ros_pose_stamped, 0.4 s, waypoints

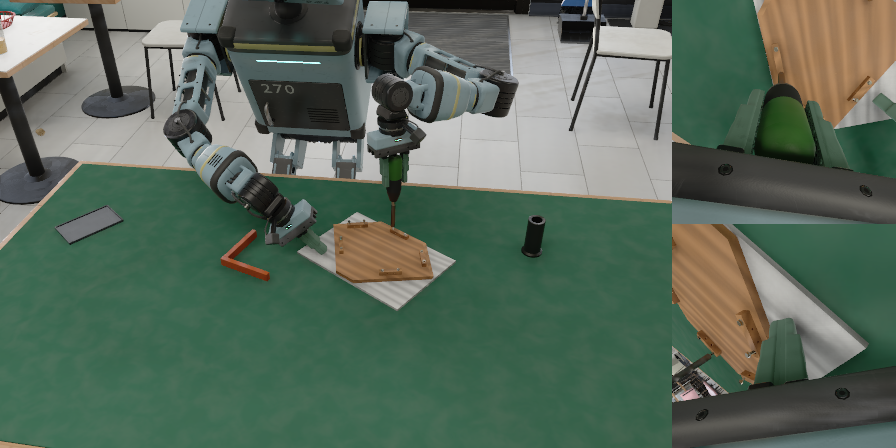R 555 152 781, -9 64 -76, 11 -76 -65, 0. L 464 315 932, 9 5 -99, 55 -84 1, 36. Base. Camera 1770 449 1752, -79 -17 -59, -18 98 -4
right_pose: {position: {x: 0.5546, y: 0.1517, z: 0.7809}, orientation: {x: -0.937, y: -0.066, z: 0.025, w: 0.343}}
right_gripper: {position: 0.0000}
left_pose: {position: {x: 0.4637, y: 0.3148, z: 0.9320}, orientation: {x: -0.957, y: -0.287, z: -0.050, w: 0.012}}
left_gripper: {position: 0.0361}
base: {forward: 0.0000, left: 0.0000, turn_left: 0.000}

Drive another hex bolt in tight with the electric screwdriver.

right_pose: {position: {x: 0.5539, y: 0.1512, z: 0.7749}, orientation: {x: -0.938, y: -0.065, z: 0.027, w: 0.339}}
left_pose: {position: {x: 0.4645, y: 0.3164, z: 0.9317}, orientation: {x: -0.957, y: -0.287, z: -0.049, w: 0.009}}
left_gripper: {position: 0.0226}
base: {forward: 0.0000, left: 0.0001, turn_left: 0.000}
